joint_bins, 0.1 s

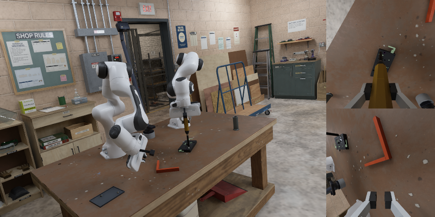R joints 8 21 -29 130 46 66 -75, 499 -445 108, -14 60 -78, 29 -73 -62, 13. L joints -5 31 55 109 -31 56 16, 502 -70 217, 0 0 -100, -74 -67 0, 28. Camera 1510 -1163 643, -73 66 -21, 69 72 -13

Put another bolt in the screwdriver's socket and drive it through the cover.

126 129 128 127 122 118 104 43 128 128 128 128 128 128 128 0
